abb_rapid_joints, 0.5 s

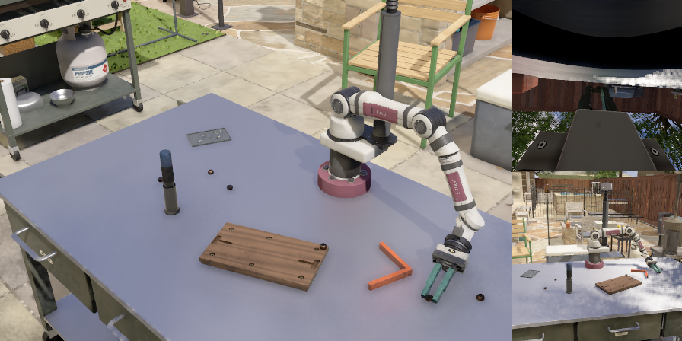R joints -84 76 74 -114 75 -53, 274 500 22, 92 15 -36, -16 99 1, 19. Camera 1370 1070 1114, -58 -63 -52, -72 69 -3
MoveAbsJ [-83.9,75.7,74.2,-113.5,75.4,-53.5], vmax, fine, tool0;
g_MoveTo 18.7;

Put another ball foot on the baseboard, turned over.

MoveAbsJ [-81.6,72.6,60.8,-87.2,77.8,-71.7], vmax, fine, tool0;
g_MoveTo 0.0;
